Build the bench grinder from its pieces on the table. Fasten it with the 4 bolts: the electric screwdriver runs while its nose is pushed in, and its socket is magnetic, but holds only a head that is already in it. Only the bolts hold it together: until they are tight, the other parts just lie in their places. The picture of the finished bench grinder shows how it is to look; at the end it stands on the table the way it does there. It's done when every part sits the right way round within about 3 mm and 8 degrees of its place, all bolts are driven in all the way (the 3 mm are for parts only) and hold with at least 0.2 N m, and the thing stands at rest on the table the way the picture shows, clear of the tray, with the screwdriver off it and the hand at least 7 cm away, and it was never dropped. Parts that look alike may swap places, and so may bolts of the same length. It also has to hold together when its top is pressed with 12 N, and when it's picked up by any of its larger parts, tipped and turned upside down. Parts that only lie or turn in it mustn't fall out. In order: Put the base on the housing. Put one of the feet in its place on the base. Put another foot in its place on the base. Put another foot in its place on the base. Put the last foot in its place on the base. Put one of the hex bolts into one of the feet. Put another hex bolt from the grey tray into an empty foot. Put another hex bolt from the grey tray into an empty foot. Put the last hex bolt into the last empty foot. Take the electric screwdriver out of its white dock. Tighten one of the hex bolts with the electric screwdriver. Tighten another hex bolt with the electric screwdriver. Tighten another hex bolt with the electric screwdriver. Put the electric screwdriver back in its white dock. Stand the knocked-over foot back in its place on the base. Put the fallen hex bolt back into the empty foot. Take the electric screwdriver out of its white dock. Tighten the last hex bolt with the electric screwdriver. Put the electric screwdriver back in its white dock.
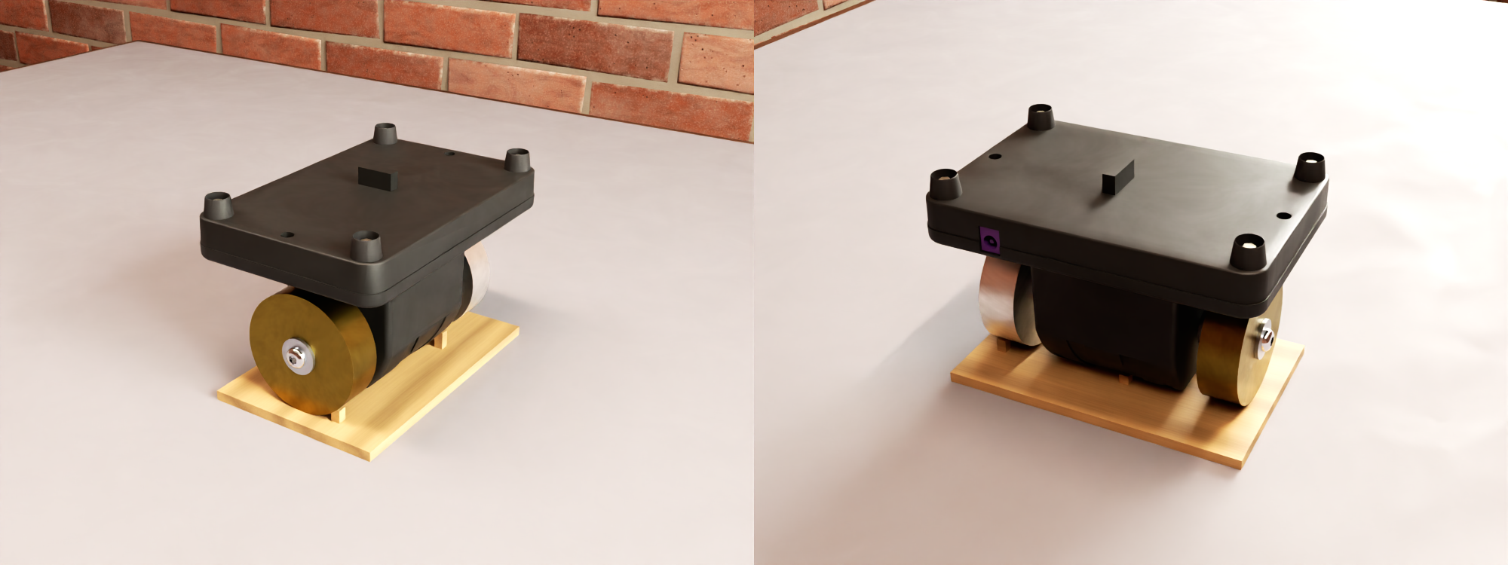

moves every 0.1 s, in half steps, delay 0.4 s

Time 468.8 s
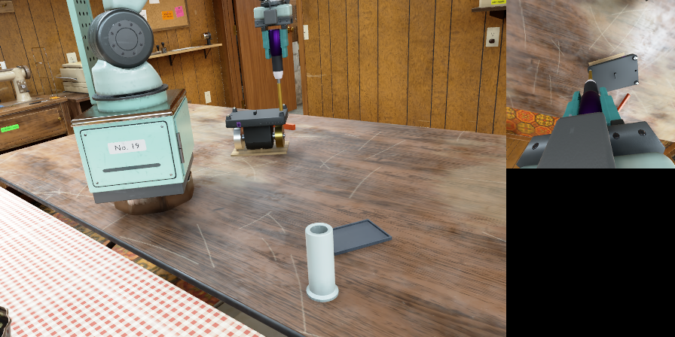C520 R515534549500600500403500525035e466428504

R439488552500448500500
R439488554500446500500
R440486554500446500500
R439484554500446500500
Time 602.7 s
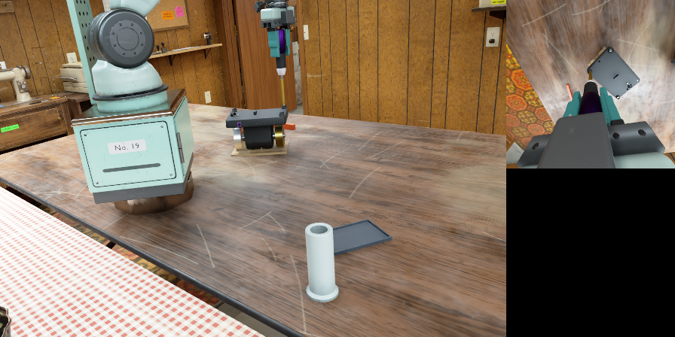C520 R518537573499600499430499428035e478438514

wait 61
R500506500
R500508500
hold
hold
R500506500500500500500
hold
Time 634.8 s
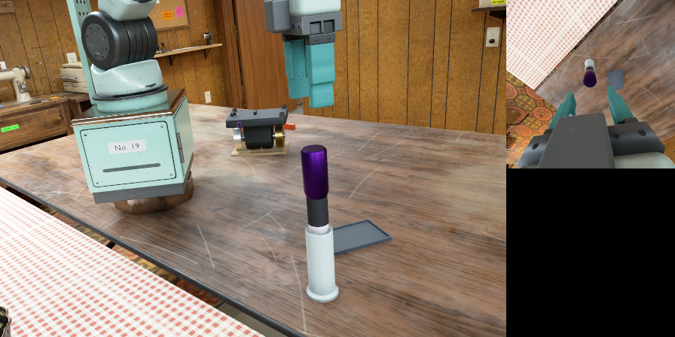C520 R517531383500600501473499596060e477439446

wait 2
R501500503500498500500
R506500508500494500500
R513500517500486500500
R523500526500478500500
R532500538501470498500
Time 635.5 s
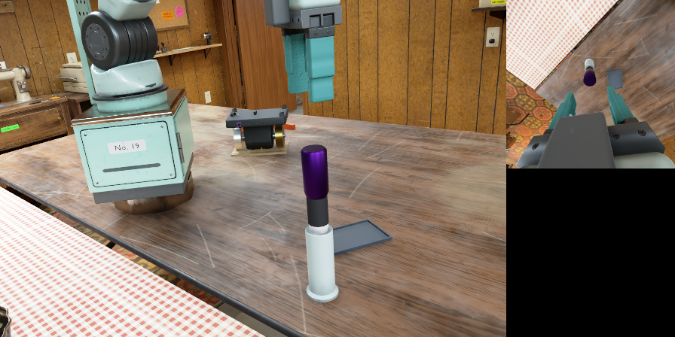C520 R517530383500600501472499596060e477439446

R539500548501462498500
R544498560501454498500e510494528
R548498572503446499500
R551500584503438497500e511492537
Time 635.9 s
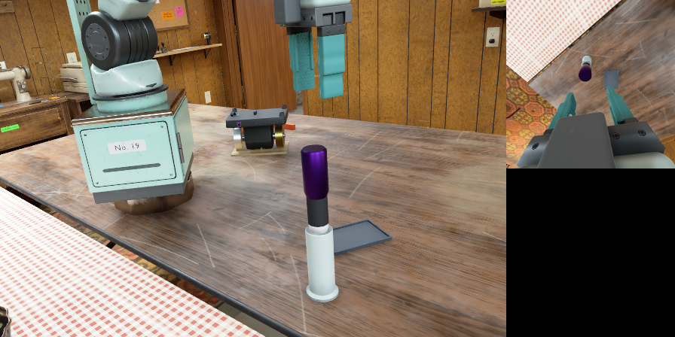C520 R520530386500600501463499593060e477438447

R553500595501430496500
R552500605501426496500e506490546
R547498614503420497500
R543498627503414497500e502488551
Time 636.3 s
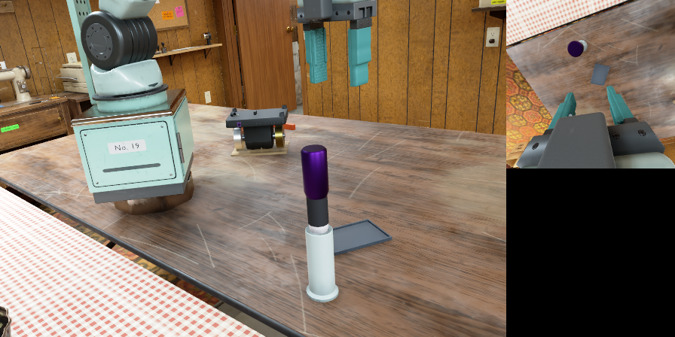C520 R530530402501600502429499571060e479437453

R539498632502410494500e501488557
R532500643502404494500e496488558
R523500650502398494500e491488554
R512498653502398494500e487488553
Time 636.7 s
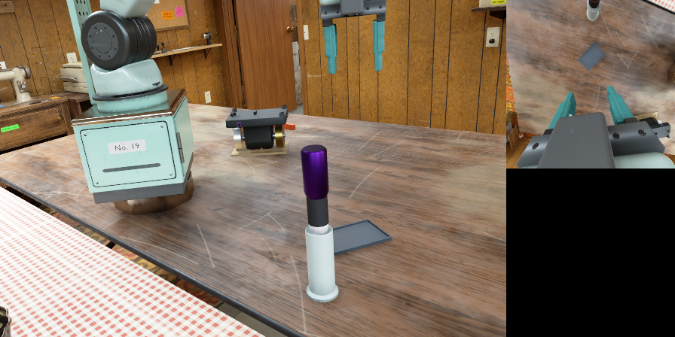C520 R541530426502600504402501519060e480434462

R500498656504396495500e483488553
R487498658504392495500e481488553
R476498654502392492500e475488551
R464500652502390492500e472488548
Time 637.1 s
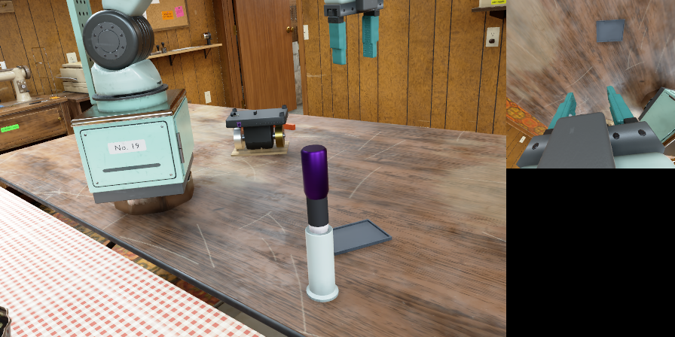C520 R547530458502600507415505448060e479432475

R455498647504390493500e469488543
R444498642504392493500
R434498632504394493500e466490535
R427500622504396493500e465490537
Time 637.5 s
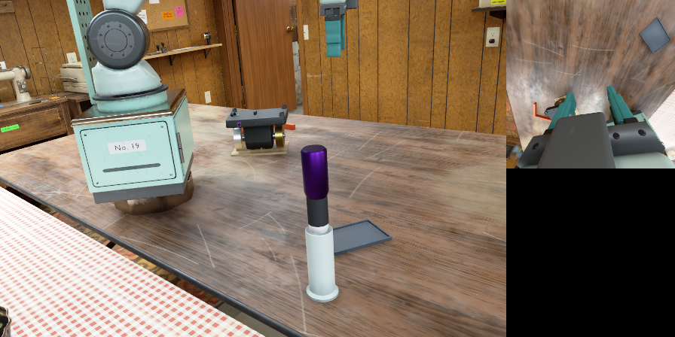C520 R543529491500600509480509402060e474429486

R422500611504398493500
R420500598506404494500e465492522
R417498589506408494500
R416500578504412495500e467492519
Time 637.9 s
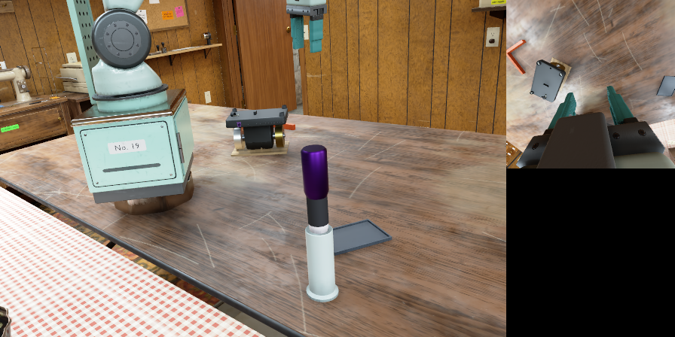C520 R532529518497599510550510414060e467426495

R420500567504418495500
R423500557506424496500e471494512
R425500549506430496500
R432500541504436495500
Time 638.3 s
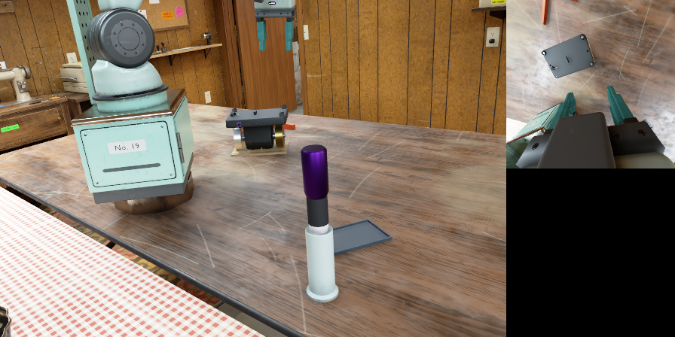C520 R512529543494599511598508479060e459424500

R440500531503444497500e477496505
R448500525503454499500
R455500521503462499500
R464500514503468499500
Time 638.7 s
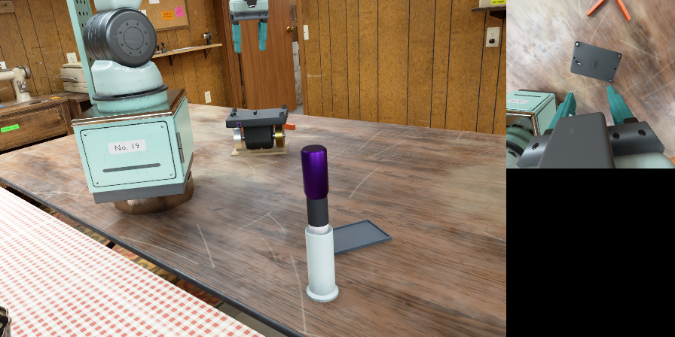C520 R495529554492599510594504535060e453423502

R474500510503476499500
R486500506503486499500
R492500504
hold
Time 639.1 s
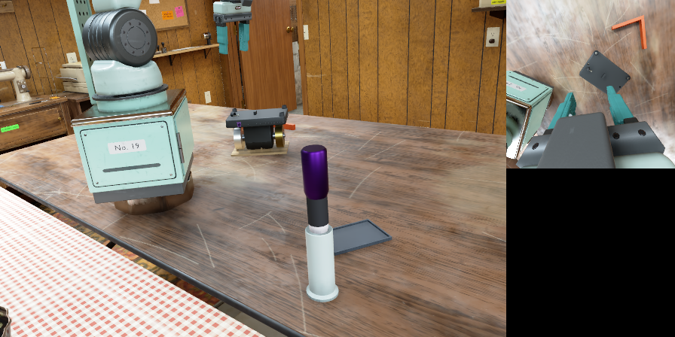C520 R484529560491599509577501564060e449422503

hold
hold
hold
hold
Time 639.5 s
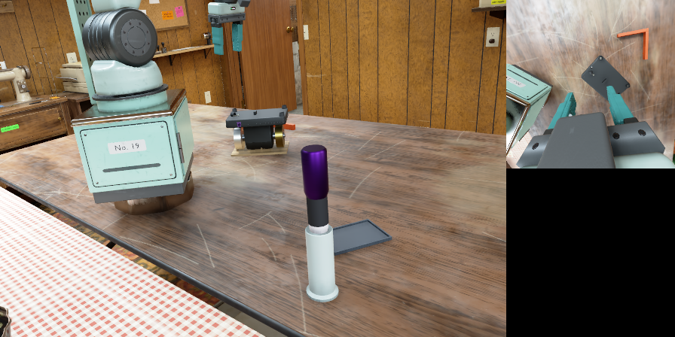C520 R481529561491599509570500571060e448422503

R500502500500500500474
R500508500
R501518498
R500538500
R499556502
R499574502e528520545
R499586502
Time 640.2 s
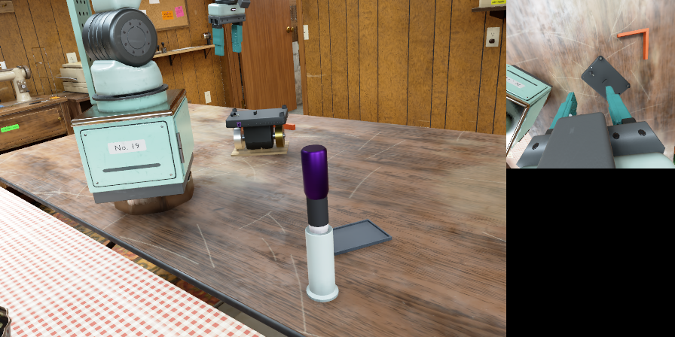C520 R481530561491599510571500571049e448422503

R499592502
R502596501
R501586498
R499572497
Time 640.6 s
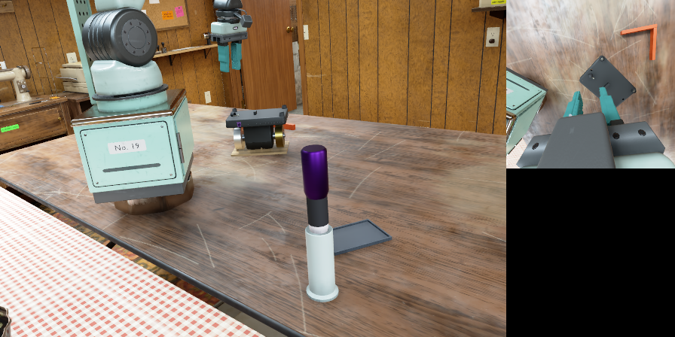C520 R481542561491599509571500571034e453425510

R498550499500500500500
R499530502
R500514500
hold
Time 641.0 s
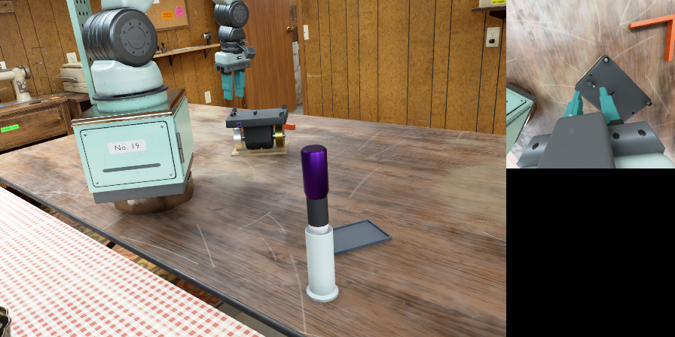C520 R481564561491599509571500571034e463433521

hold
hold
hold
hold
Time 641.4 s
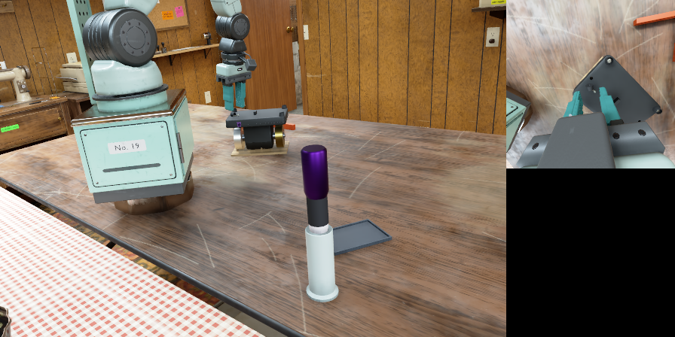C520 R481570561491599509571500571034e468438525

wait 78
R500500500500500500489
hold
R499502502
R499504502
R499506504
R499508504
R497510503
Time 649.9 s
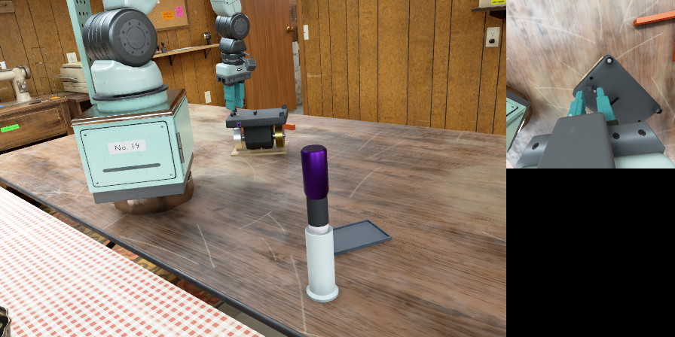C520 R481569561491599509571500571023e468438525

R497512503
R497512503
R499512504
R501514503
